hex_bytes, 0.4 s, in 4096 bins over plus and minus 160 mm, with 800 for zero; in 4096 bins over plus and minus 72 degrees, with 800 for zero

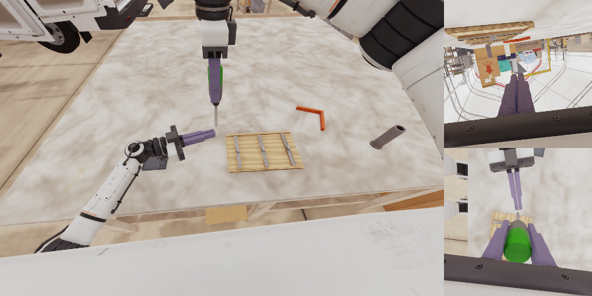R -21 254 363, -2 100 0, -9 0 100, 37. L -39 429 361, 93 6 37, -37 0 93, 2. Base. Camera 547, 0 82 57, 100 0 0

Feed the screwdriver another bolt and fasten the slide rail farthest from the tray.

800800800800800800C987E27FA818800800800F53800800800
